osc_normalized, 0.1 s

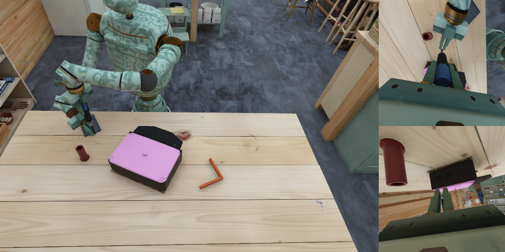R 527 45 133, 8 84 -54, -100 9 0, 8. L 531 62 313, -1 -3 -100, -100 1 1, 28. Base. Camera 974 799 1083, -59 -28 -76, -48 88 4

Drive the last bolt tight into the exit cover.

[-0.003, -0.010, 0.013, 0.000, 0.000, 0.000, 0.84, 0.002, 0.027, 0.024, 0.000, 0.001, 0.028, 0.99, 0.000, 0.000, 0.000]
